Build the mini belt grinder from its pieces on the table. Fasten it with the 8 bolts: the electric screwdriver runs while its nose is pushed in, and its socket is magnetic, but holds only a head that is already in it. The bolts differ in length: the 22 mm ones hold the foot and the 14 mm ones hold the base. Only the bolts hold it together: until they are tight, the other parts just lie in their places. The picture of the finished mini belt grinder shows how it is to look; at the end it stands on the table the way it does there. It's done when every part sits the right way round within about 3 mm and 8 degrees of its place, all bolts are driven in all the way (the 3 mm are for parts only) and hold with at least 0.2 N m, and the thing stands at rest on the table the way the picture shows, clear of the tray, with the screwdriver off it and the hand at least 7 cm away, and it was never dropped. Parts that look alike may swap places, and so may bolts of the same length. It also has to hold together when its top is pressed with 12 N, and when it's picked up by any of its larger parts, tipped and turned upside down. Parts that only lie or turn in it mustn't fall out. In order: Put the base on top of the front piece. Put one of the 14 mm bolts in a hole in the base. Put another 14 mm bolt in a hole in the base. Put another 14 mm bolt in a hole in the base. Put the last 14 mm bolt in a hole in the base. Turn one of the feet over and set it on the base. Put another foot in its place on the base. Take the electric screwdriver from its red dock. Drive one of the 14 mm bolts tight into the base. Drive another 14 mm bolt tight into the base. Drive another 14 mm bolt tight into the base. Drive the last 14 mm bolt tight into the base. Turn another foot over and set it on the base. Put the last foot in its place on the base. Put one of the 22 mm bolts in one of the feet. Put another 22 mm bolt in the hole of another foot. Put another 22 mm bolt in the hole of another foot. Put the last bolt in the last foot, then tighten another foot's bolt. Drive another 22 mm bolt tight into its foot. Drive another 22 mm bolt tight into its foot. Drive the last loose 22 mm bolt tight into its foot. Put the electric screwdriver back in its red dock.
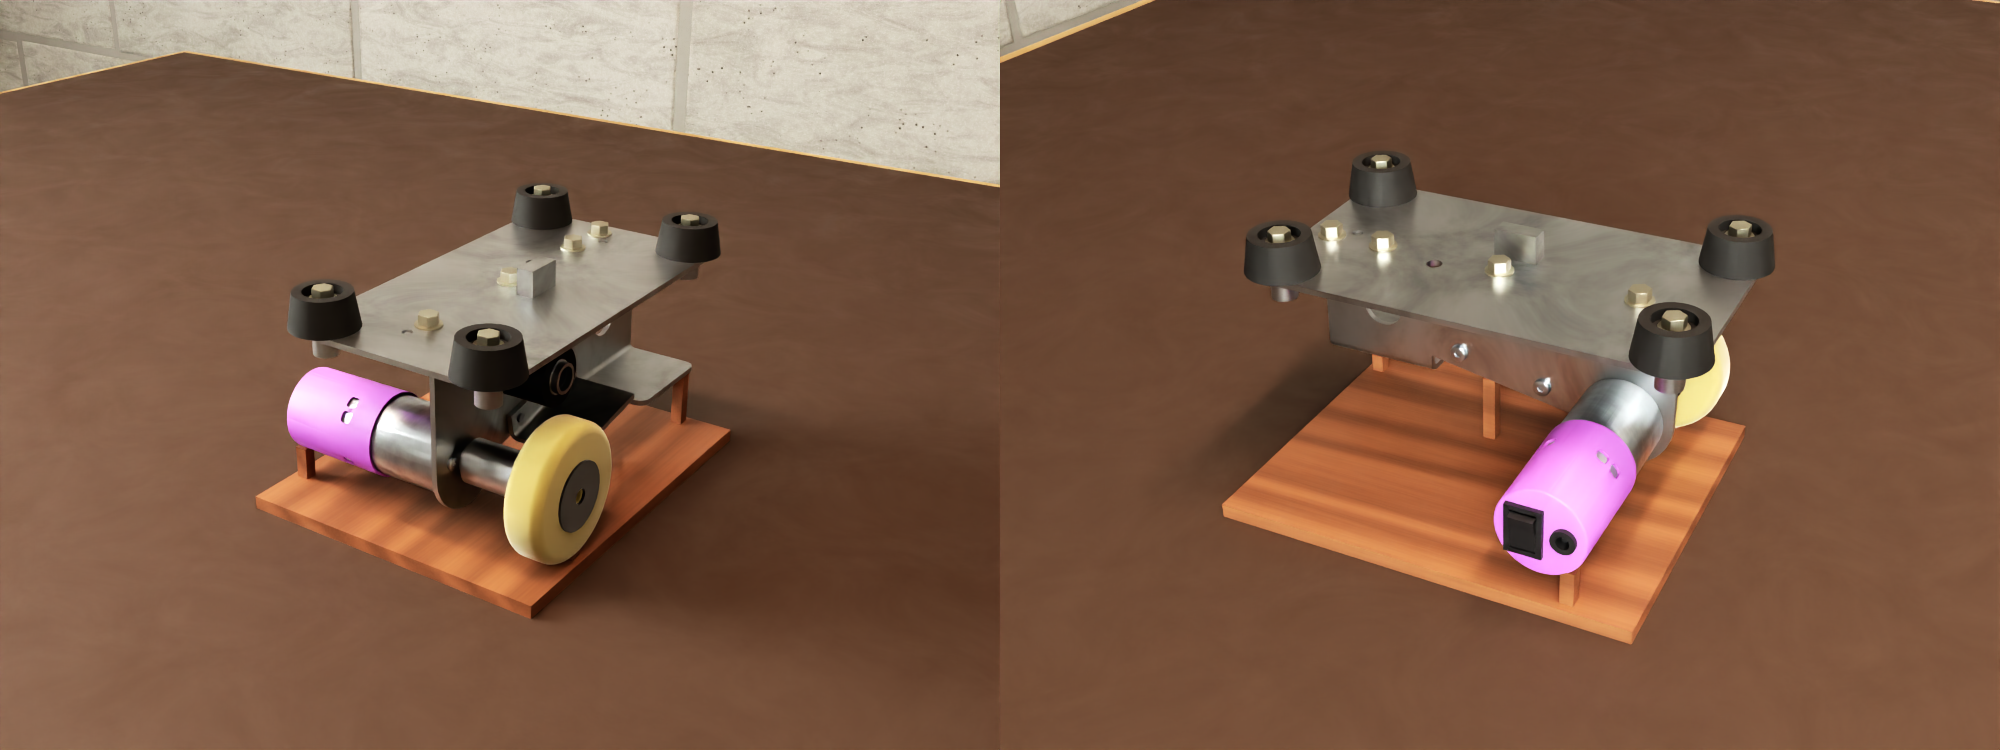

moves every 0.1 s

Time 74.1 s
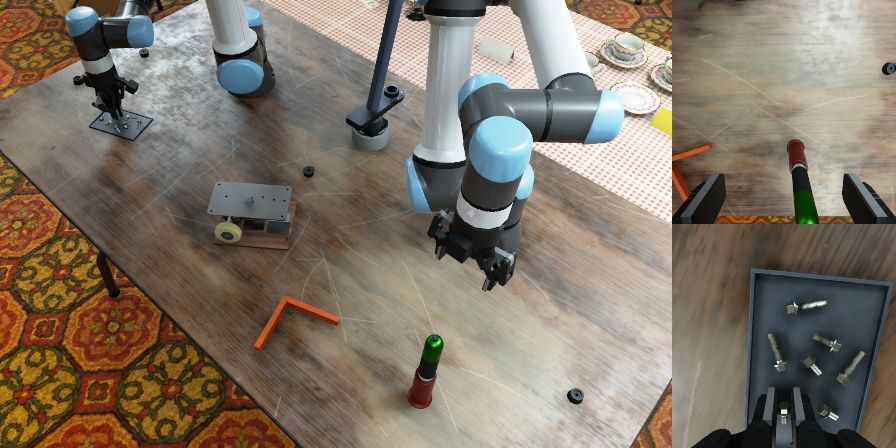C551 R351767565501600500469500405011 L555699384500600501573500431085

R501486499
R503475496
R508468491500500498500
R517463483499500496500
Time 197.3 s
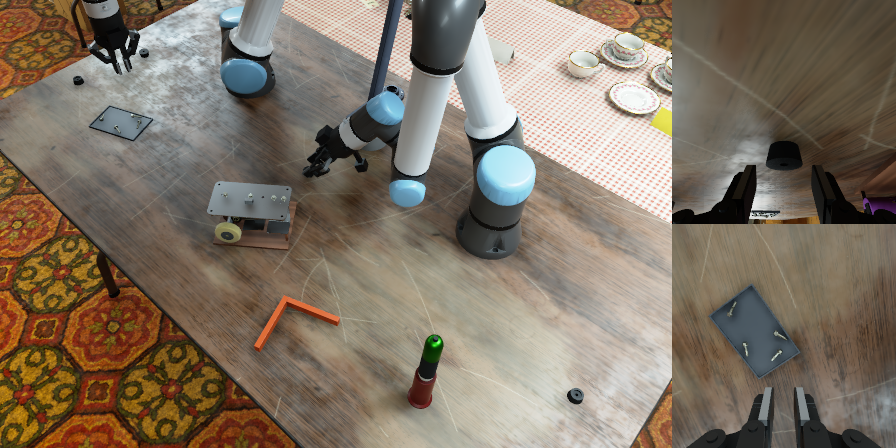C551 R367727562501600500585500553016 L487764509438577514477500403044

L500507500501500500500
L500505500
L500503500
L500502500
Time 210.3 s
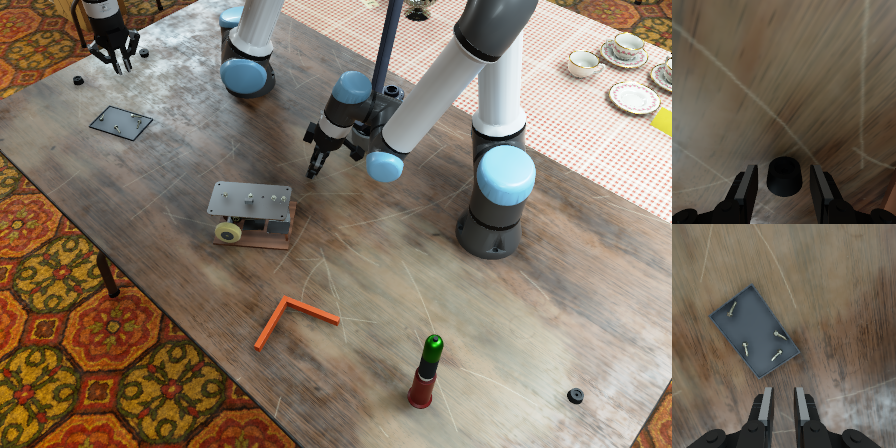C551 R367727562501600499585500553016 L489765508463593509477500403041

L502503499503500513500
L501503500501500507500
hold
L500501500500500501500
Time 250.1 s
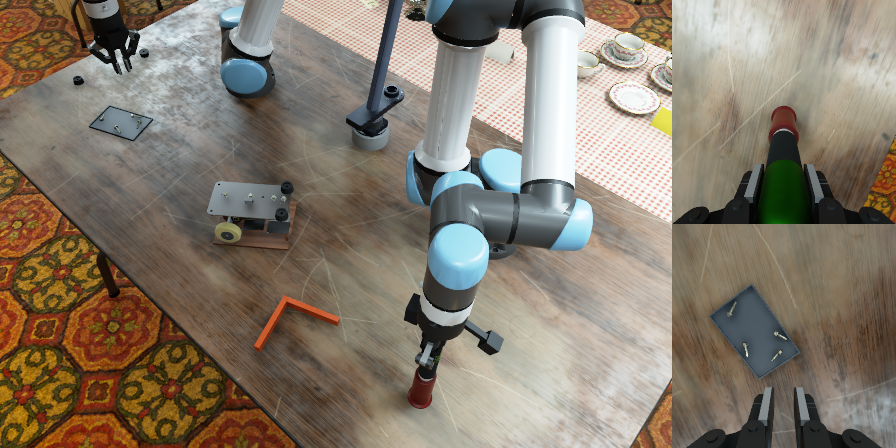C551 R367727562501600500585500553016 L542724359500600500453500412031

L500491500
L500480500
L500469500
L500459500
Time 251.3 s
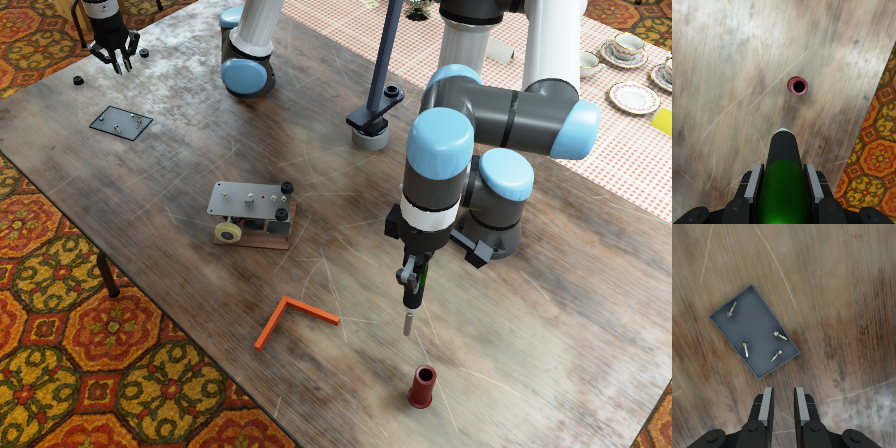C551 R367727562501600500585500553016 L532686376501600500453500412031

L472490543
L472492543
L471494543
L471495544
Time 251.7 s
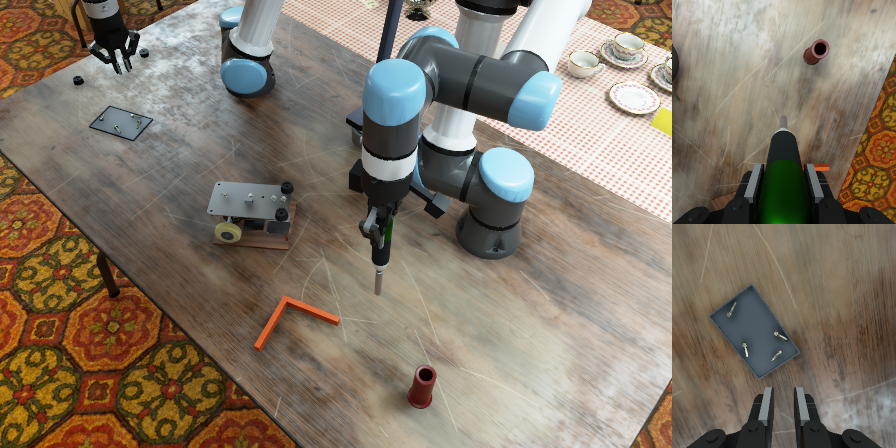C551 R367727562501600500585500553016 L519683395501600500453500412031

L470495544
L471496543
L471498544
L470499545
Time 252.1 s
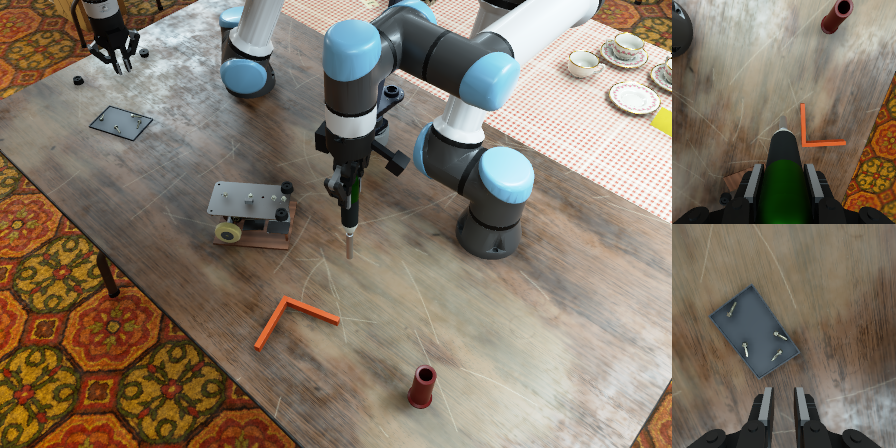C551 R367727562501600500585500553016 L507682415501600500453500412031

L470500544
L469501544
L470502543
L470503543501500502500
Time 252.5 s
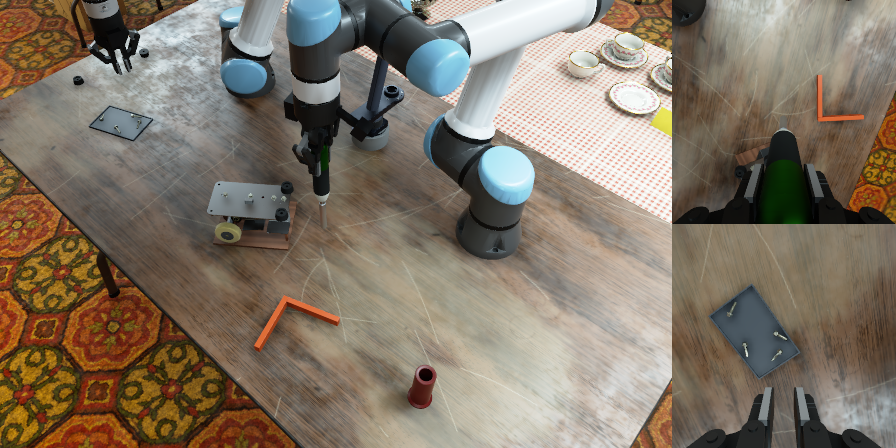C551 R367727562501600500585500553016 L494683434501600500453500412031

L470505543
L470506543
L470507542
L472510541
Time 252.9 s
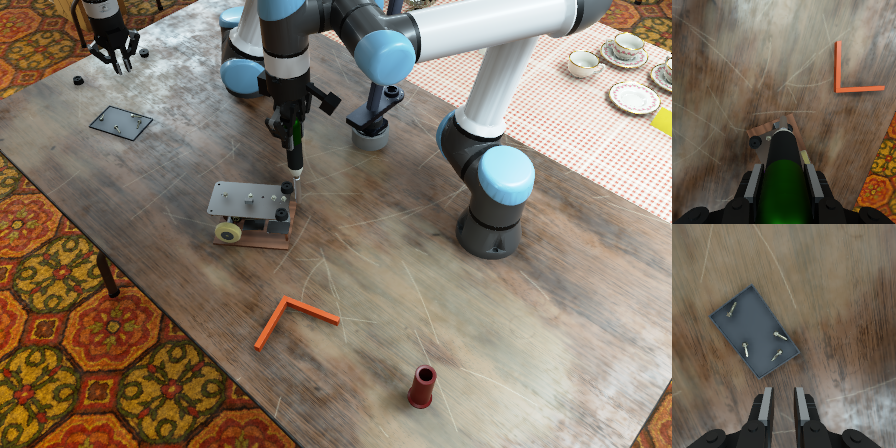C551 R367727562501600500585500553016 L481686453500600500453500412031

L474513538
L479516530
L486516520
L492515512
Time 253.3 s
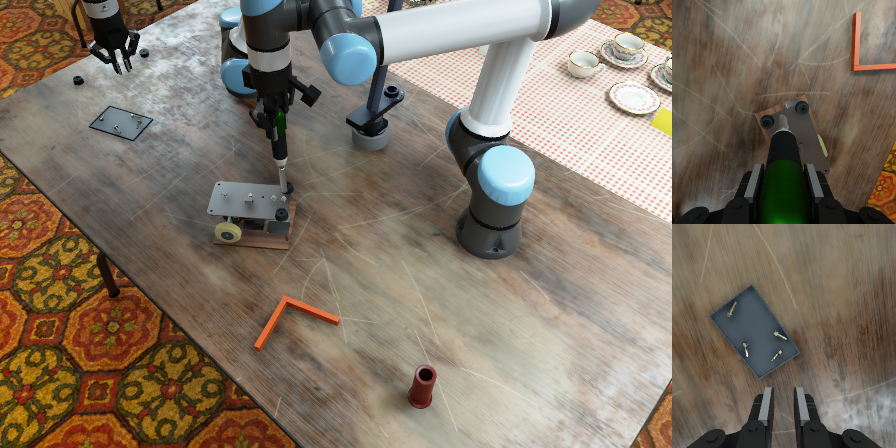C551 R367727562501600500585500553016 L473693465500600500453500412031

L496512505
L499508501
hold
hold
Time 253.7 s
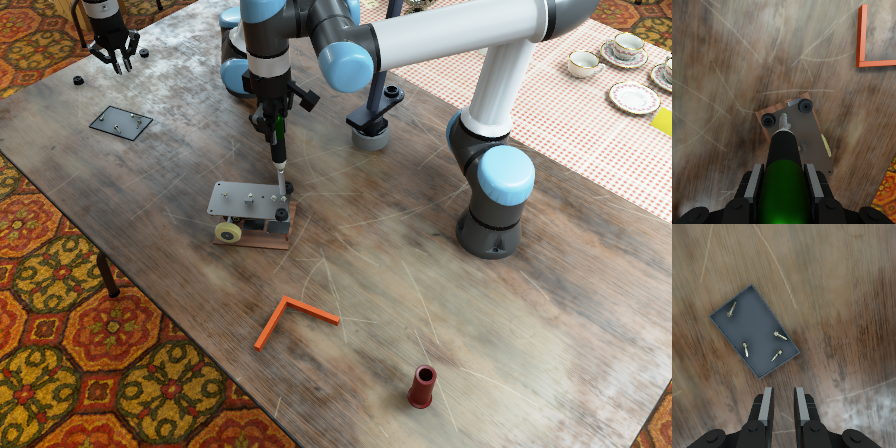C551 R367727562501600500585500553016 L473696466499600500453500412031

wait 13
L500500500
L500502499
L500504499
L500504499
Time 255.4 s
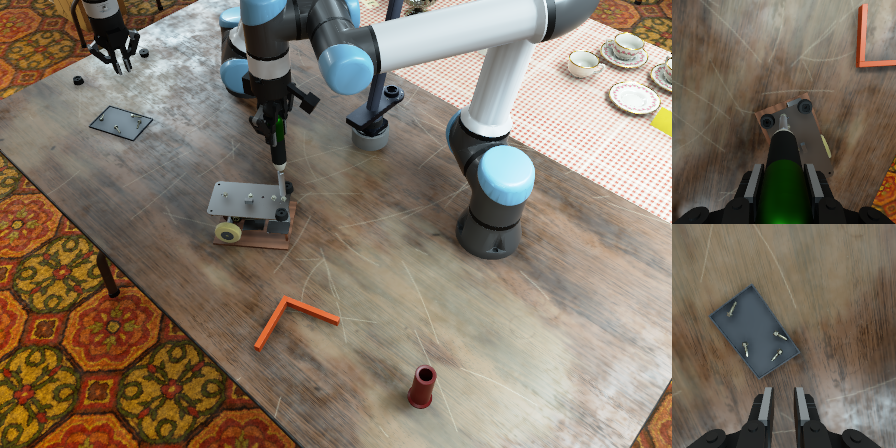C551 R367727562501600500585500553016 L473697466499600500453500412031

L500504499
L500503500
L500503500
L501503500
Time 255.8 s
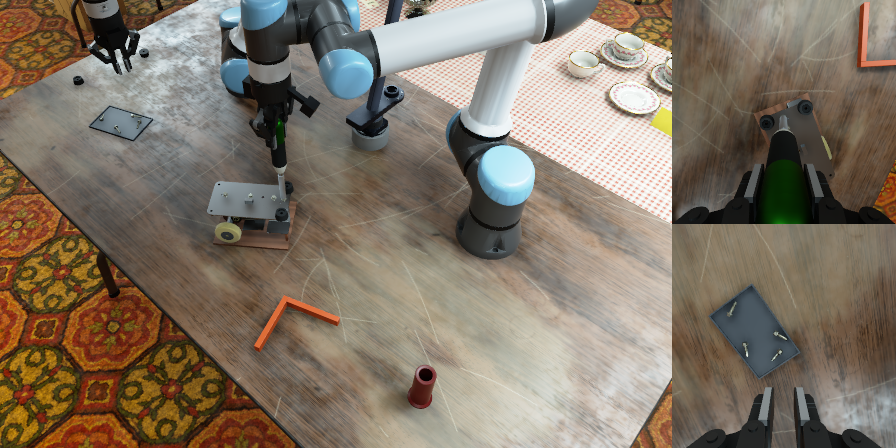C551 R367727562501600500585500553016 L473699465499600500453500412031

L501504500
L500505500
L500505500
L500505500
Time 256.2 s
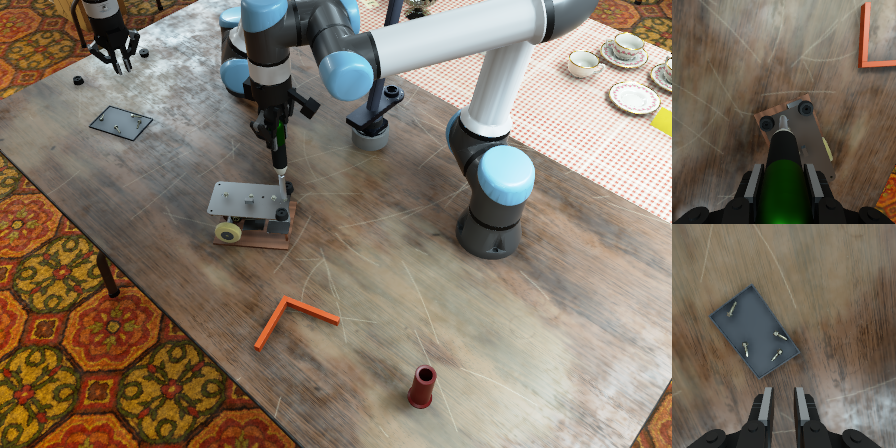C551 R367727562501600500585500553016 L473700465500600500453500412031

L500506500
hold
L501505500
hold
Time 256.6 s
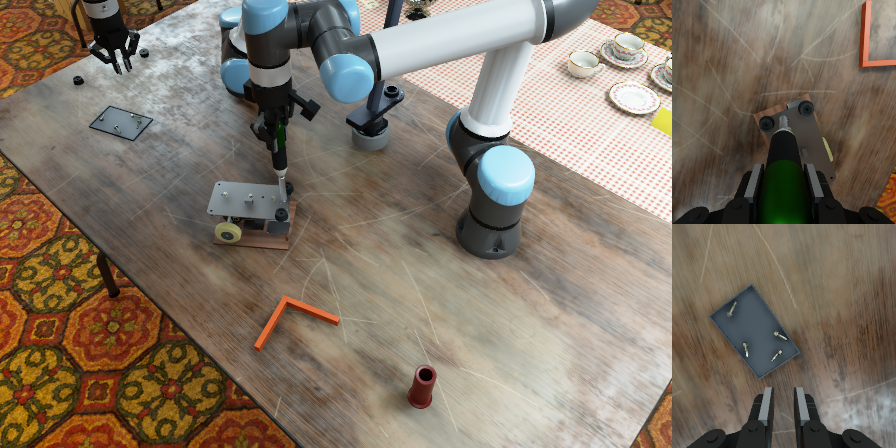C551 R367727562501600500585500553016 L473701465499600500453500412031

hold
hold
L500504500
hold
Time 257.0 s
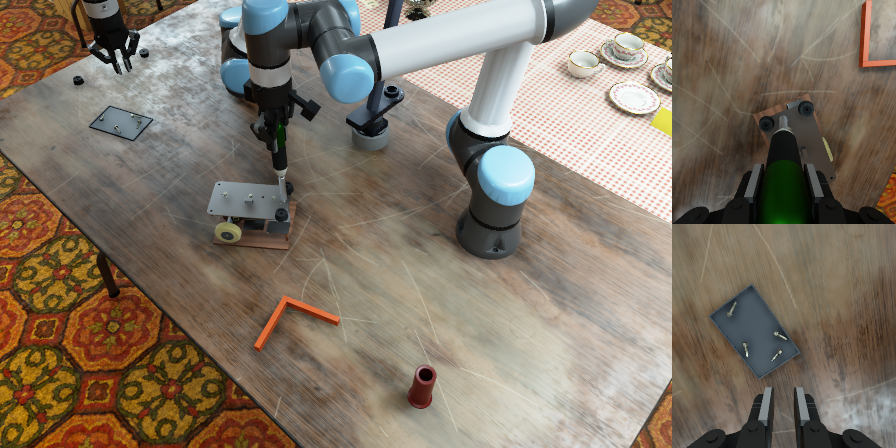C551 R367727562501600500585500553016 L473701465499600500453500412031

L501504500
hold
hold
L500504500
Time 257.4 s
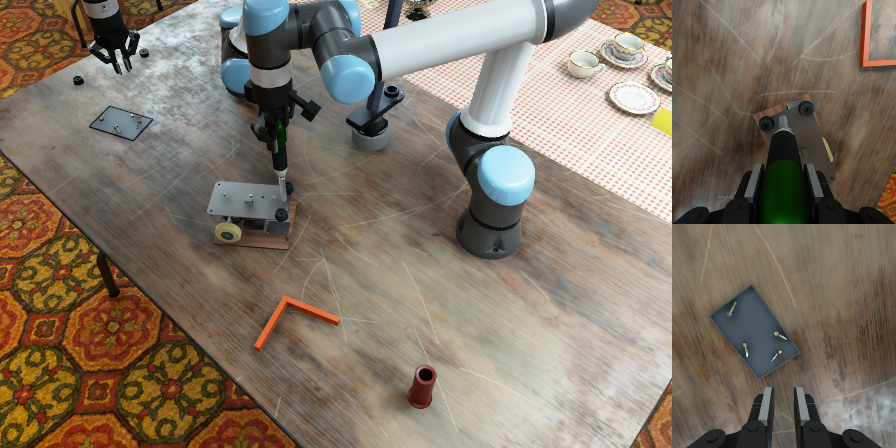C551 R367727562501600500585500553016 L473701465499600500453500412031

hold
hold
L500504500
hold
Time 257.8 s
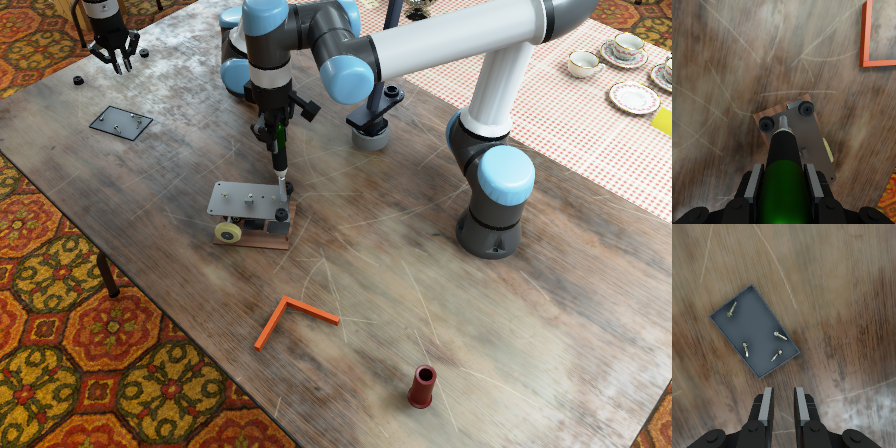C551 R367727562501600500585500553016 L473701465499600500453500412031

hold
L501504500
hold
L500504500
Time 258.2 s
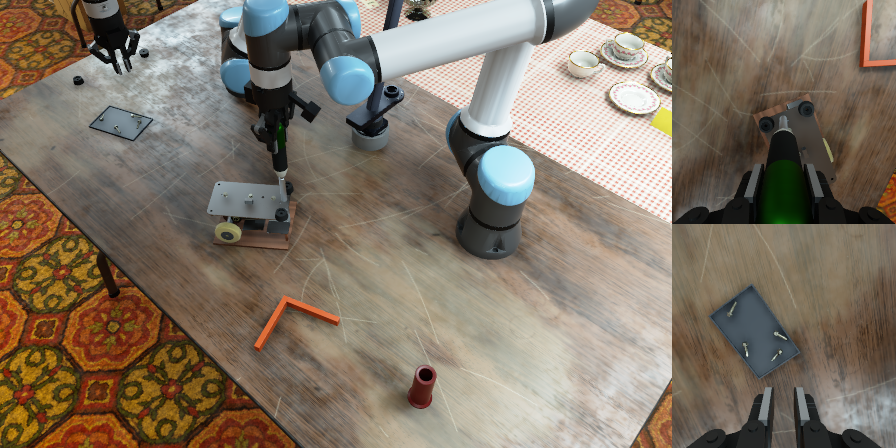C551 R367727562501600500585500553016 L473702465499600500453500412031

hold
L500504500
hold
L501505500
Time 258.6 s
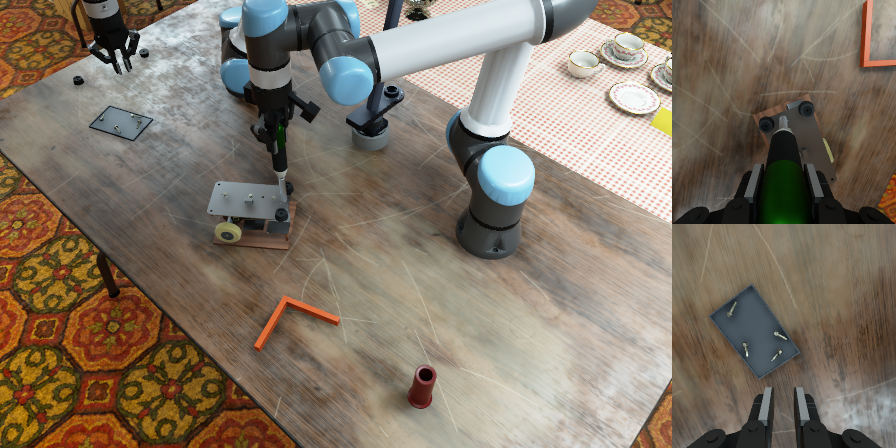C551 R367727562501600500585500553016 L473702465499600500453500412031

hold
hold
L500504500
hold
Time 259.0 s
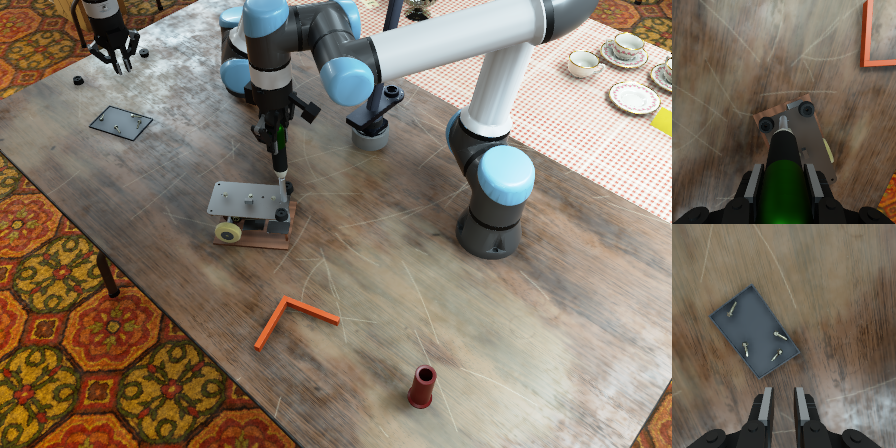C551 R367727562501600500585500553016 L473702465499600500453500412031

L500505500
hold
hold
hold
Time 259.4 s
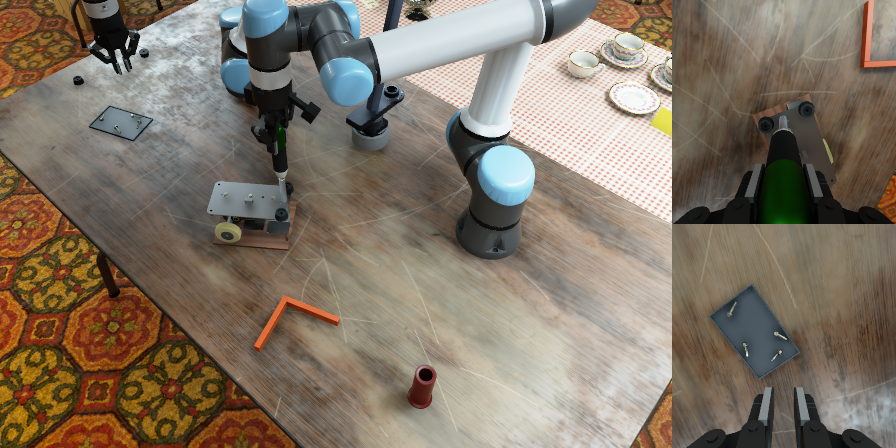C551 R367727562501600500585500553016 L473702465499600500454500411031

hold
hold
hold
hold
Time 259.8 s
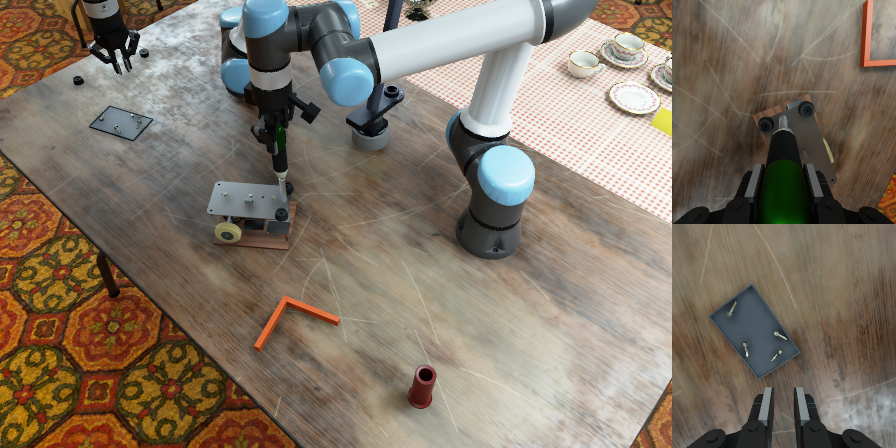C551 R367727562501600500585500553016 L473702465499600500453500412031

hold
hold
hold
hold
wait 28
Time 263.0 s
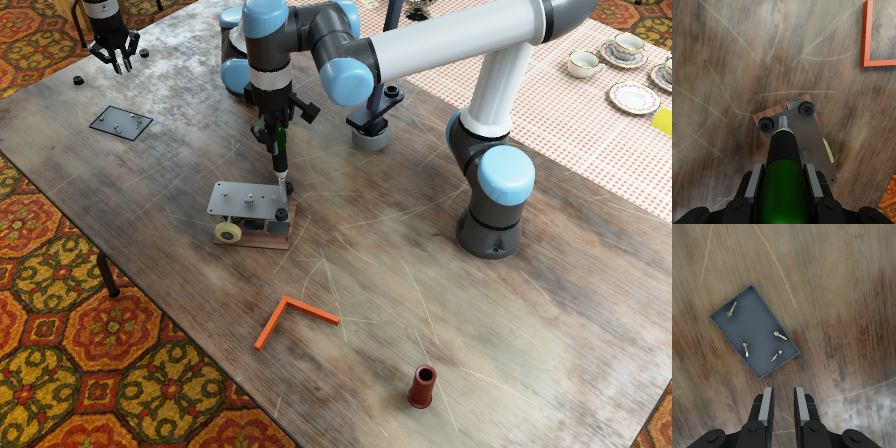C551 R367727562501600500585500553016 L473702465499600500453500412031

hold
hold
hold
hold
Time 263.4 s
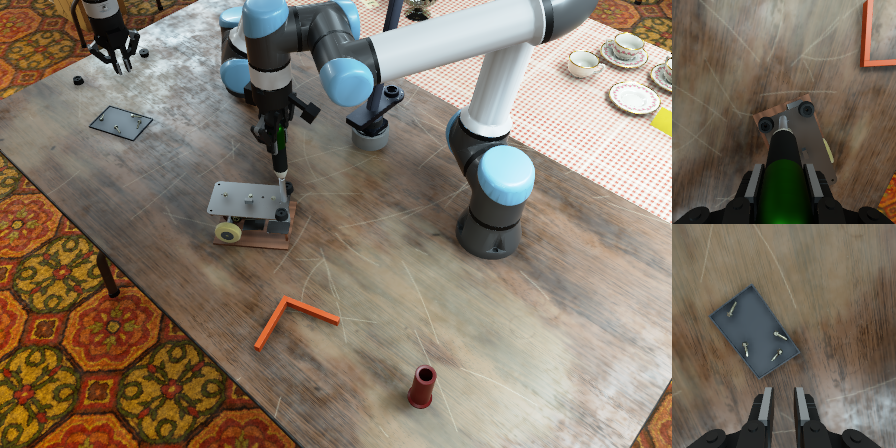C551 R367727562501600500585500553016 L473702465499600500453500412031

hold
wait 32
L500499500
L500493500
L498486500
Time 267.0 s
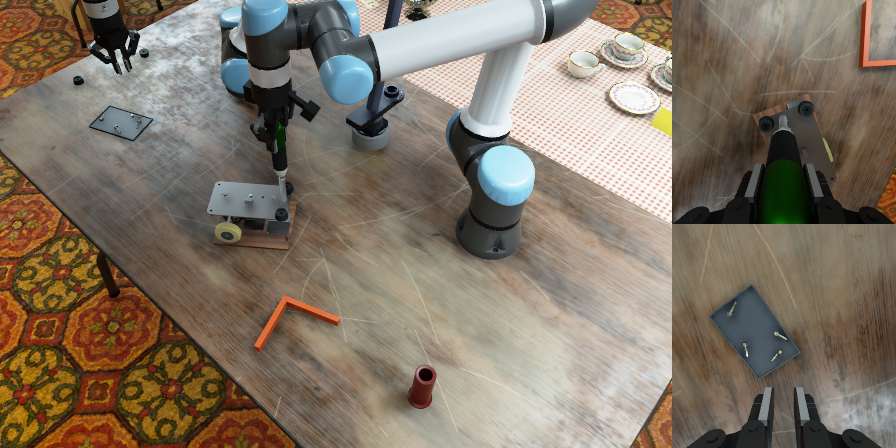C551 R367727562501600500585500553016 L473701465499600500453500412031

L494477500
L488480501
L484491502
L487500502
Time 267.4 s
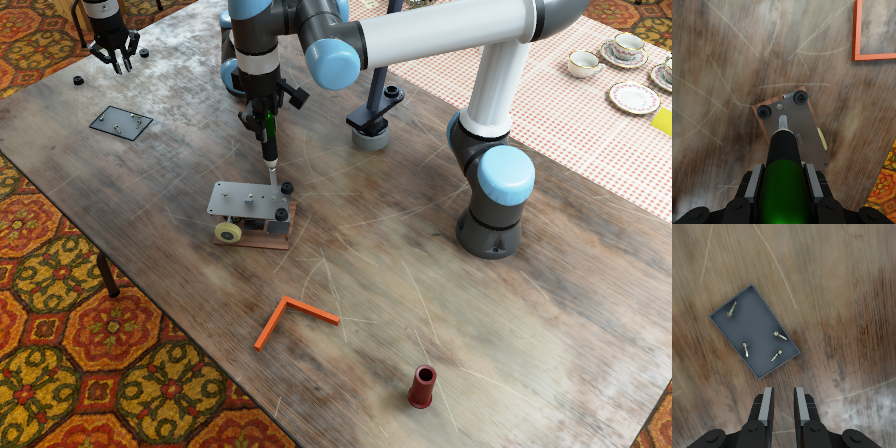C551 R367727562501600500585500553016 L468694466500600500453500412031

L494505502
L499505501
L500502500
hold
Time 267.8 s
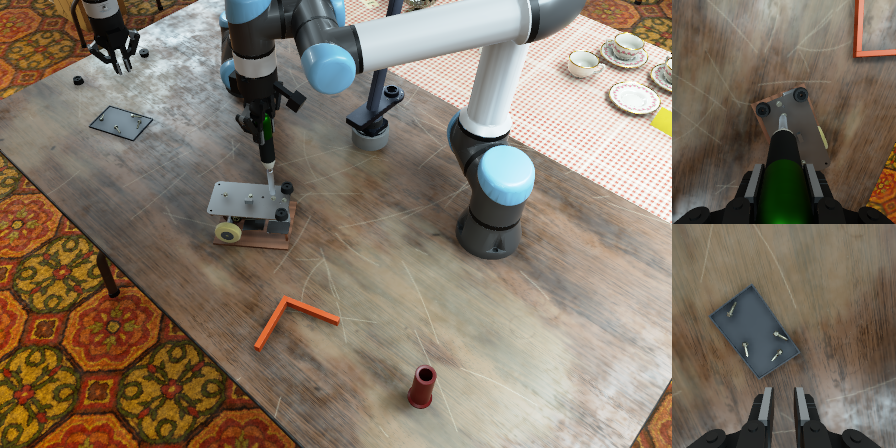C551 R367727562501600500585500553016 L467696466499600500453500412031

hold
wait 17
L500501499
L500503499
L500504499
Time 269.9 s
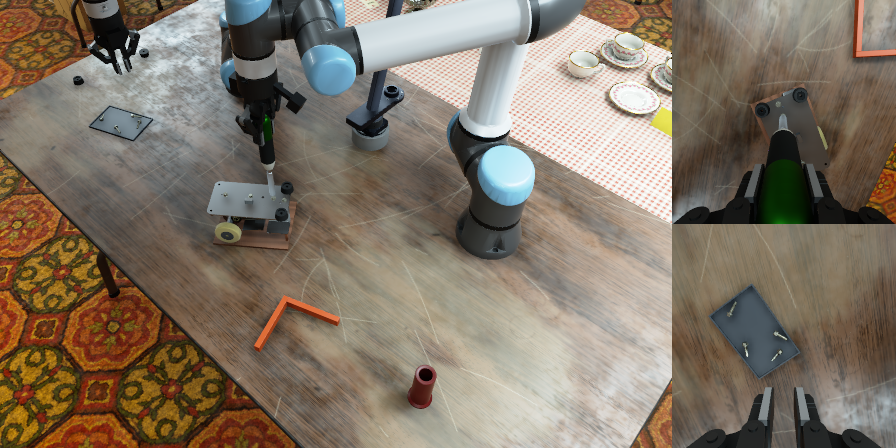C551 R367727562501600500585500553016 L467697466499600500453500412031

L500504499
L500503500
L500503500
L500504500
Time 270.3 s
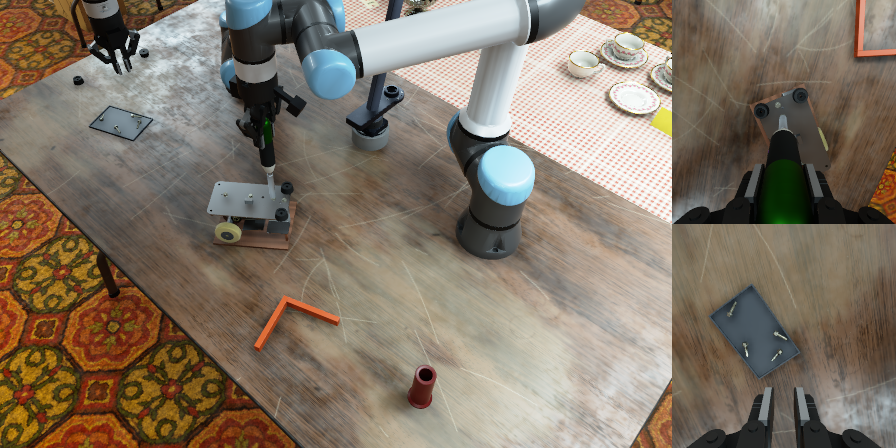C551 R367727562501600500585500553016 L467699466499600500453500412031

L500504500
L500503501
L500502501
L500504500
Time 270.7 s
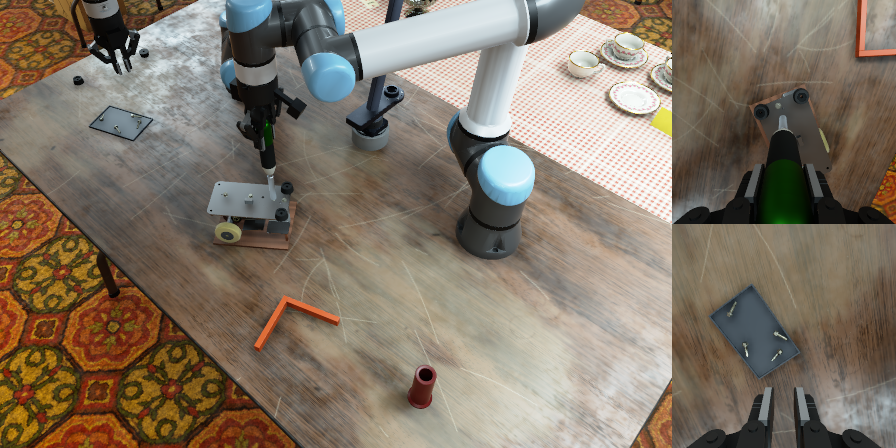C551 R367727562501600500585500553016 L467700466500600500453500412031

L500505500
L500504500
hold
L501504500
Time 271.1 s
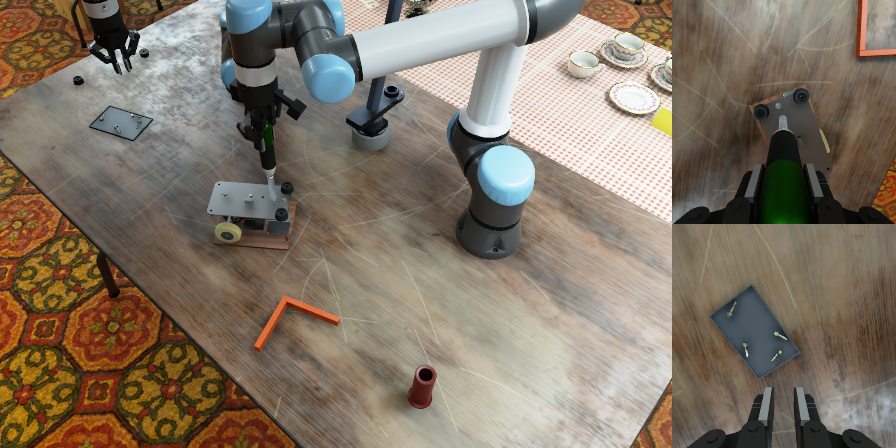C551 R367727562501600500585500553016 L467701466500600500453500412031

hold
hold
L500504500
hold
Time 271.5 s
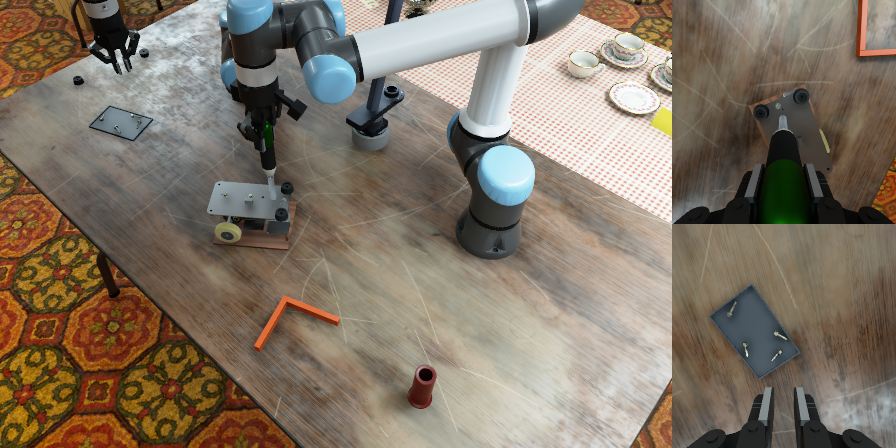C551 R367727562501600500585500553016 L467701466499600500453500412031

hold
L500504500
hold
L500504500
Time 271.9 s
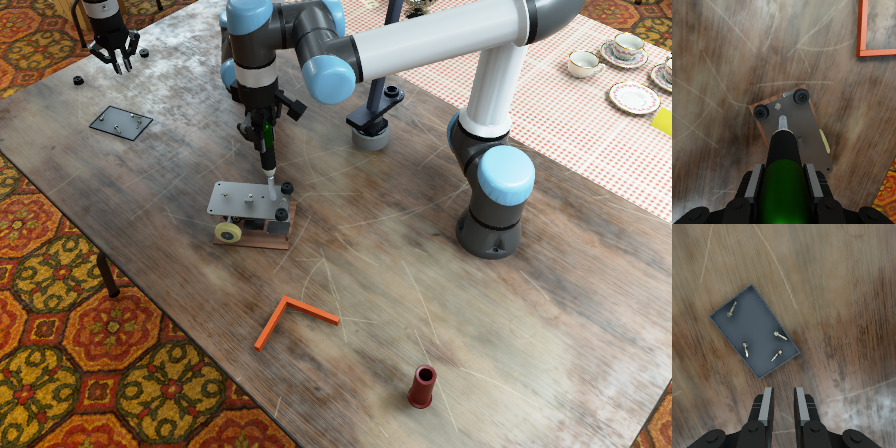C551 R367727562501600500585500553016 L467701466500600500453500412031

hold
L500504500
hold
L500504500
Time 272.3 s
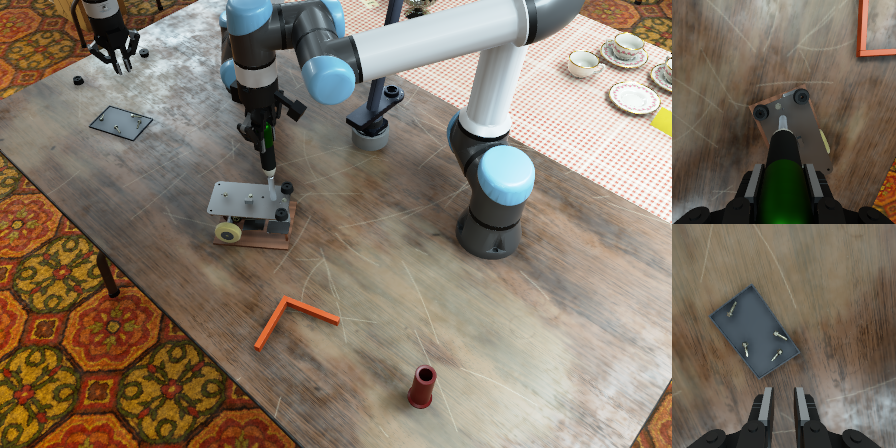C551 R367727562501600500585500553016 L467702466500600500453500412031

hold
L500505500
hold
hold
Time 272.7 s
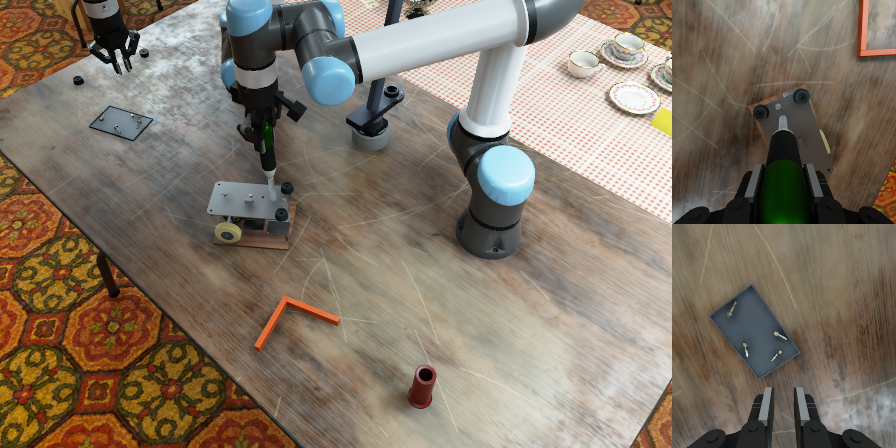C551 R367727562501600500585500553016 L467702466500600500453500412031

hold
hold
L501504500
L501505500
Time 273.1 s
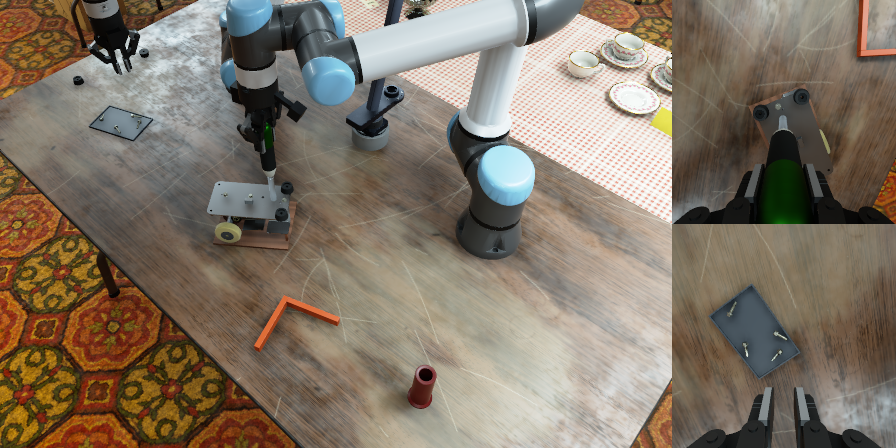C551 R367727562501600500585500553016 L467702466500600500453500412031

hold
hold
L500504500
L500505500
